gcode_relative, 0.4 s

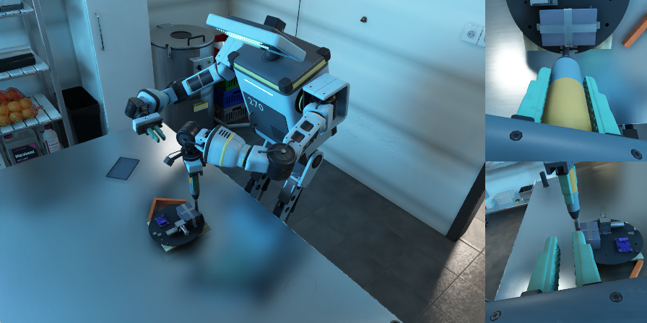R 529 -137 255, 0 98 -19, 100 0 0, 15. L 543 118 200, -2 5 -100, -34 -94 -4, 34. Base. Camera 1127 1029 1113, -53 -60 -60, -77 64 5

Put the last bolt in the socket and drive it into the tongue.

T2 G91 G1 X0.1 Y5.5 Z-4.4 A-0.8 B-0.1 C0.0 S0.0
